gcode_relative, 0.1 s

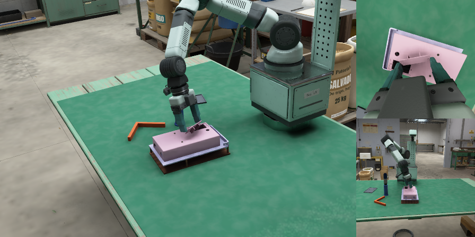R 451 -13 123, -11 27 -96, 93 37 0, 75. Camera 1069 1182 854, -38 -80 -46, -88 46 -8

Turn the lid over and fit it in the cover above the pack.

G91 G1 X-2.4 Y-2.1 Z0.1 A-3.6 B-1.0 C-1.7 S71.0
